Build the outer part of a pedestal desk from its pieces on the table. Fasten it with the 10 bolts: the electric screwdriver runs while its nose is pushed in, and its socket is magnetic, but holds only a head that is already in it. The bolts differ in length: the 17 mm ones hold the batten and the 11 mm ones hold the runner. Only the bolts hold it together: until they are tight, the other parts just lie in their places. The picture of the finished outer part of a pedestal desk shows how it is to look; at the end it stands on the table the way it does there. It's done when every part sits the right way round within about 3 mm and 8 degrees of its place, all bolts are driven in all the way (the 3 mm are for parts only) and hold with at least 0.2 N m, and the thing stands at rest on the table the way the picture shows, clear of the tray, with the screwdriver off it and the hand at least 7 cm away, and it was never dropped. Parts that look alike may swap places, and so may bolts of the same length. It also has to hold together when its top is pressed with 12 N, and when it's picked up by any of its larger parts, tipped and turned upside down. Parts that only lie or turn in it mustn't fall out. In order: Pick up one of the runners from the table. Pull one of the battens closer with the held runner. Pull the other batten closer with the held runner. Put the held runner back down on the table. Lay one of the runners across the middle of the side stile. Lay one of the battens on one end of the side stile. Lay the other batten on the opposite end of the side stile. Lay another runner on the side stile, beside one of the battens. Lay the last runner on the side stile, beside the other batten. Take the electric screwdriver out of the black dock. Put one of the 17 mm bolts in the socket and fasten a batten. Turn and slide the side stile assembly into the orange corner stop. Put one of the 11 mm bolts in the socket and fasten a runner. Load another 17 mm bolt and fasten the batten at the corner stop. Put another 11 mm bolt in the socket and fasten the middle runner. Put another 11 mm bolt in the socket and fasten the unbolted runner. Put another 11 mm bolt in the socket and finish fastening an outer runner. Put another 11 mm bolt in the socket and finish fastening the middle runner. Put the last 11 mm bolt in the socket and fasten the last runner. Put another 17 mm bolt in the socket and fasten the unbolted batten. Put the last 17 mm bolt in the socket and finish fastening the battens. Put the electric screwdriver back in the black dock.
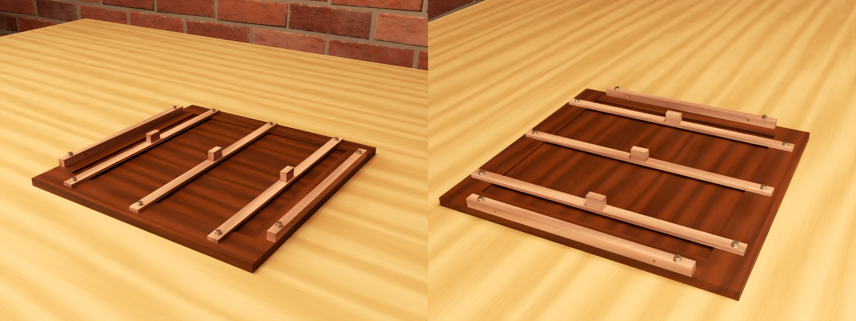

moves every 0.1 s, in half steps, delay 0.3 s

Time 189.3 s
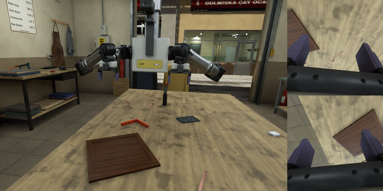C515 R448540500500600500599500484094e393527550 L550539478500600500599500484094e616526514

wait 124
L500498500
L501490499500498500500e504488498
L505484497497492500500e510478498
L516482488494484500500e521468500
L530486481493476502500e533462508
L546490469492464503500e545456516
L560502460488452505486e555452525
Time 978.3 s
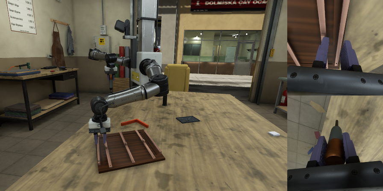C515 R433554592493598519594500535030e385504646 L451603425500600500402500482026e520540463

L514508421
L510512431
L507518450499500499496
L505520470499500499508
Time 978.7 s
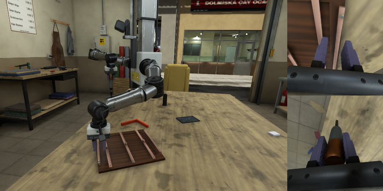C515 R433554591493598519594500535030e385504646 L453604410500600501402500482029e512543464

L502520486497500500497
L502516494
L501510499
L500504500500500500508
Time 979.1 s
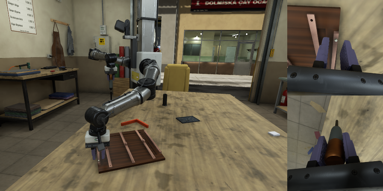C515 R432554592493598519594500535030e385504646 L454608402500600500402500482025e504546465

L499500499500500500508
hold
L500498500500500500497
hold
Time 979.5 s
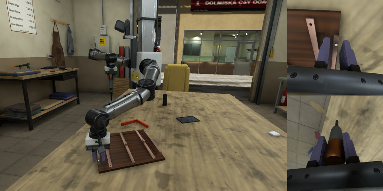C515 R433554591493598519594500535030e385504646 L455610402500600500402500482024e504546465

L500500500
hold
hold
hold
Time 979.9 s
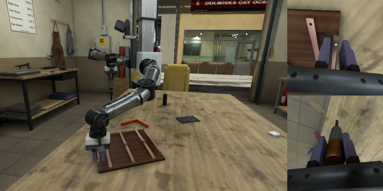C515 R433554592493598519594500535030e385504646 L455609402500600500402500482021e504546465

hold
L500500500500500500503
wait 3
L500500500500500500497
hold
hold
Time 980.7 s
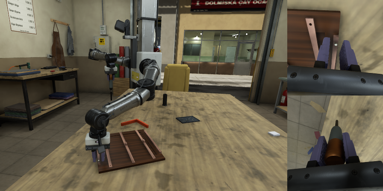C515 R433554592493598519594500535030e385504646 L455609402500600500402500482024e504546465

L500500500500500500508
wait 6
L500500500500500500503
hold
hold
hold
L500500500500500500497
hold
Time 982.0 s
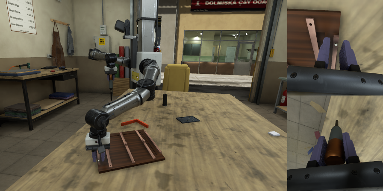C515 R433554592493598519594500535030e385504646 L455610402500600500402500482022e504546465

hold
hold
hold
hold
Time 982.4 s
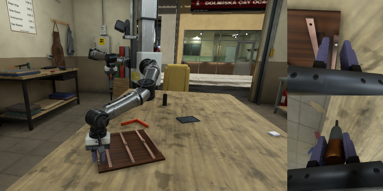C515 R433554592493598519594500535030e385504646 L455610402500600500402500482021e504546465

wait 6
L499502499500494500493
L497506500500484500500
L497510500500476500492
L497512500500476500500
L497508500500482500500
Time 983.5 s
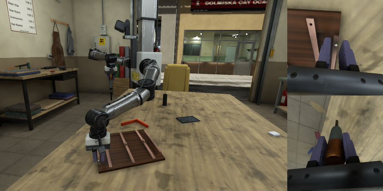C515 R433554591493598519594500535030e385504646 L455610402500600500403500477020e503546465

hold
hold
hold
hold
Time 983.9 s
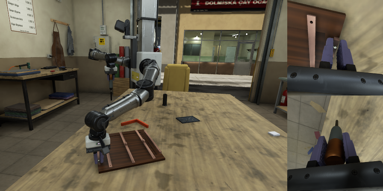C515 R432554592493598519594500535030e385504646 L454612402500600500406500465012e502547466

hold
hold
hold
L500500500500500500488
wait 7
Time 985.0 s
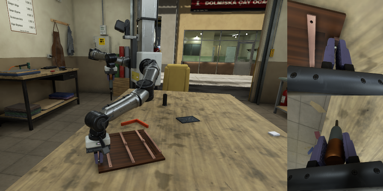C515 R433554592493598519594500535030e385504646 L454612402500600500406500465005e502547466

hold
hold
hold
hold
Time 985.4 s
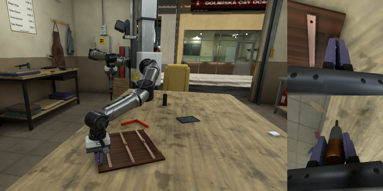C515 R432554592493598519594500535030e385504646 L454612402500600500406500465004e502547466

hold
hold
hold
hold
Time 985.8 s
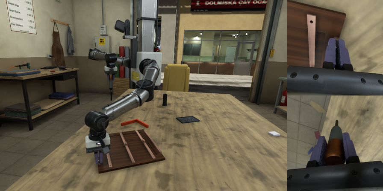C515 R433554592493598519594500535030e385504646 L454612402500600500406500465004e502547466

hold
hold
hold
hold
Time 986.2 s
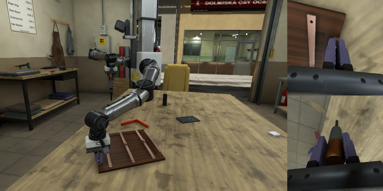C515 R433554592493598519594500535030e385504646 L454612402500600500406500465004e502547466

hold
hold
hold
hold
